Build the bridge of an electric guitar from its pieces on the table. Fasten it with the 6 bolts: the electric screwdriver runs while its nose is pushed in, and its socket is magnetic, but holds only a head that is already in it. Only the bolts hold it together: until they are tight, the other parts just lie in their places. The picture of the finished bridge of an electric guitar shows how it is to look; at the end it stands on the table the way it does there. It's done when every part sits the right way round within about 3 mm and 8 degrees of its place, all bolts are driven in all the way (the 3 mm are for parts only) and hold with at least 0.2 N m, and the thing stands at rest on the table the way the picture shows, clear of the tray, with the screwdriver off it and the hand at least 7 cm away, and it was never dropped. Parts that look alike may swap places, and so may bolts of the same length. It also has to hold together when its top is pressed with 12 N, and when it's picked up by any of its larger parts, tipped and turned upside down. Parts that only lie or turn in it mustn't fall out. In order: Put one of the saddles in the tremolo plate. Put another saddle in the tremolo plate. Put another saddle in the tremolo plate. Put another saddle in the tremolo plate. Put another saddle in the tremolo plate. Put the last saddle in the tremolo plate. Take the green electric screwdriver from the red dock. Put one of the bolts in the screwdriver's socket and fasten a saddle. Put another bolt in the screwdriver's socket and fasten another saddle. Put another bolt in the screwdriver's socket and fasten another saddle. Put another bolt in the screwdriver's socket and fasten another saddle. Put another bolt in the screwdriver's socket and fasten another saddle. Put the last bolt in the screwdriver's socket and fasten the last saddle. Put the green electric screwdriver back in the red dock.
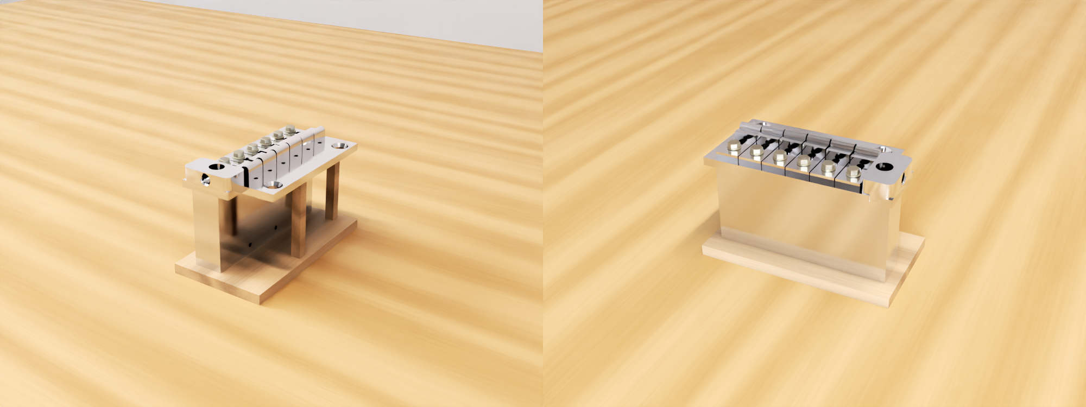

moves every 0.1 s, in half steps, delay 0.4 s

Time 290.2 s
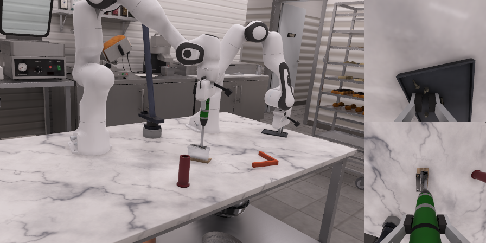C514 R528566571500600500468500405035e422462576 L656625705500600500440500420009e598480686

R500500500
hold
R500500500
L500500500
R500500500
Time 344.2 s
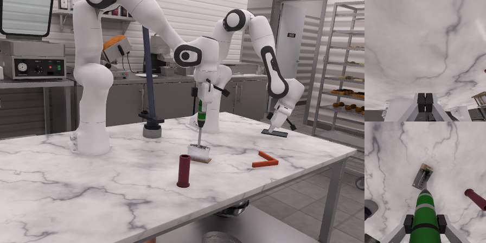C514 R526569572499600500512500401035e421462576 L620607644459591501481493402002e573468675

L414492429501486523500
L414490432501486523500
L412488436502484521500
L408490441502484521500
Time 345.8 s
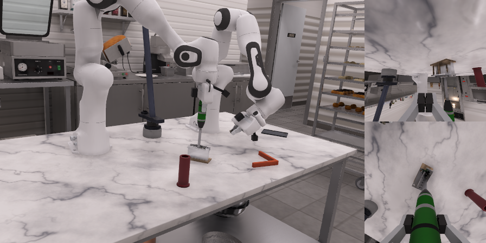C514 R526569572499600500512500401035e421462577 L563600600424564488516500401002e564469664

hold
hold
hold
R497518500
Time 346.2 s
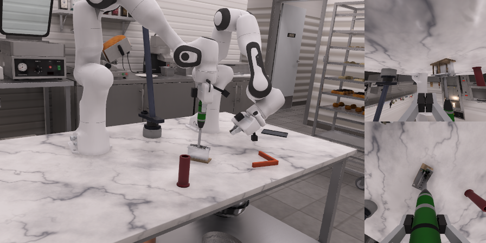C514 R526569572499600500513500401035e421462576 L563600600424564487516500401002e564470664

R497516500
R497512500
R497506500
R497502500
R500498500
R500500500
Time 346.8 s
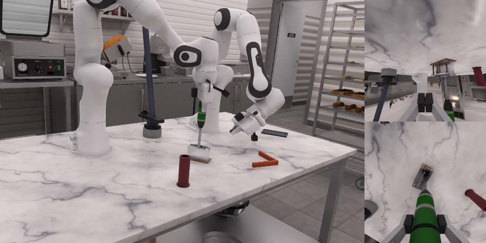C514 R526569572499600500512501401035e421462576 L563600600424564487516500401002e564470664

R498500501
hold
hold
R499502498
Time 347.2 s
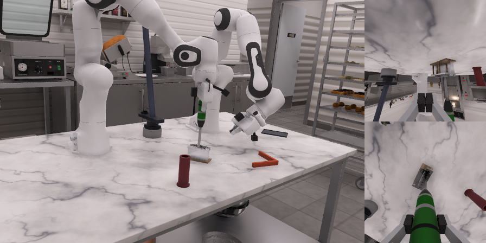C514 R526568572499600500512500401035e420462576 L563600600424564487516500401002e564470664

hold
hold
R500502500
hold
hold
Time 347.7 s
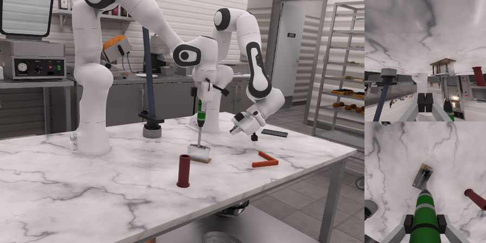C514 R525568572500600500512500401035e420462576 L563600600424564487516500401002e564470664

hold
hold
hold
hold
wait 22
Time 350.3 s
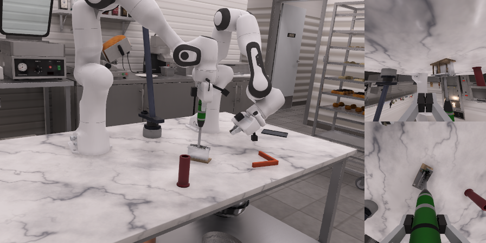C514 R525568572500600500512500401035e420462576 L563600600424564487516500401002e564470664

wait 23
R500498500
hold
R500496500
R500494500
hold
R500492500
R500490500
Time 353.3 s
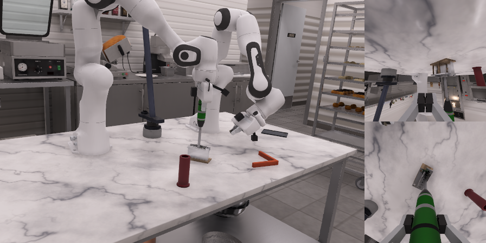C514 R525568572500600500512500401035e420462576 L563600600424564487516500401002e564470664

R500490500
R500492500
R500488500
R502480499
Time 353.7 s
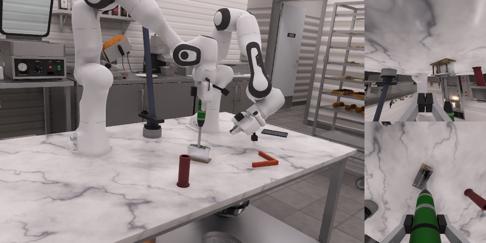C514 R525568572500600500512500401035e420462575 L563600600424564487516500401002e564470664

R504468505500500497500
R509452516502500493500
R515444530503500485500e464500473
R522452542505500475500
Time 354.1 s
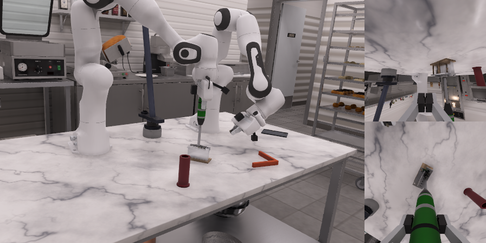C514 R525566572500600500512500401035e419462575 L563600600424564487516500401002e564470664

R528468552505500469500
R532480559504500465500
R531488558504500465500
R528494552505498469500
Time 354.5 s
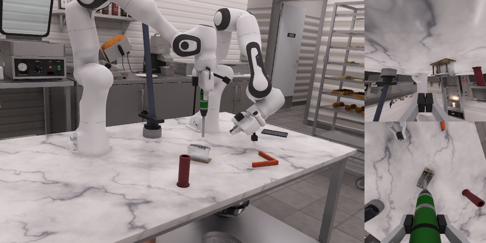C514 R528556576508600502512501401035e413461571 L563600600424564487516500401002e564470664

R525496545506498474500
R520498536505500478500
R515500527503500485500
R513502515501500492500
